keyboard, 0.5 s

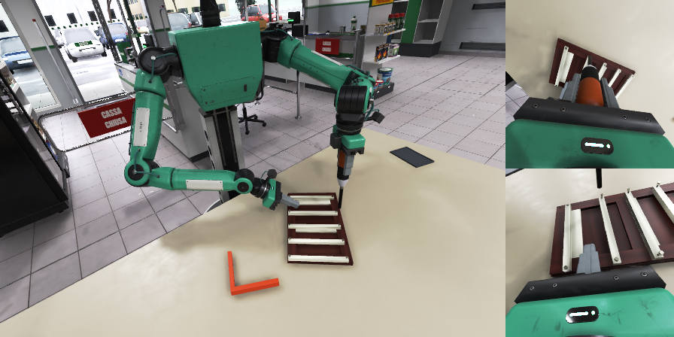R 90 621 682, 84 53 -10, -11 0 -99, 0. L 232 437 627, -1 100 -1, 10 -1 -99, 36. Base. Camera 643, -6 55 83, 99 11 0

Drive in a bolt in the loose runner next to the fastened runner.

L> a9 f4 s2 x10
